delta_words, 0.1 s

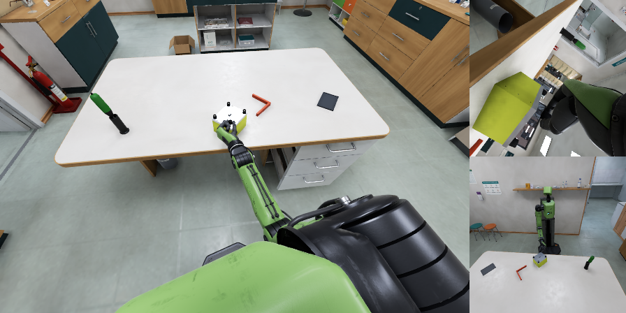R -19 554 559, 26 0 97, -97 -1 26, 4, tips 16 34 124, 16 62 125, 7 45 63, -10 43 56. Base. Head -22 56. Camera 1435, 0 83 56, 100 0 0

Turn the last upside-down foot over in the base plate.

R right 0 close 4t500509498i501491497m500500500r500499500 B500500500 E500499
